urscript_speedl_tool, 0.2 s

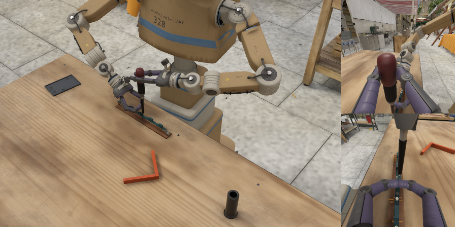R -146 1123 1269, 64 50 -58, -67 0 -74, 0, tips 0 -6 130, 0 4 130. L -137 934 1276, -90 10 43, 43 -2 90, 11, tips 0 -9 150, 0 -36 157. Base. Camera 1178, -1 67 74, 100 1 0

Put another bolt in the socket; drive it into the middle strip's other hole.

speedl(in_tool([0.000, 0.000, 0.000, 0.00, 0.00, 0.00]), a=5) # right
rq_move(255) # right
set_thumb([0.000, 0.000, 0.000]) # right
set_index([0.000, 0.000, 0.000]) # right
speedl(in_tool([-0.010, -0.001, -0.004, 0.00, 0.00, 0.00]), a=5) # left
rq_move(255) # left
set_thumb([0.000, -0.005, -0.007]) # left
set_index([0.000, 0.000, 0.000]) # left
set_base([0.000, 0.000, 0.00])
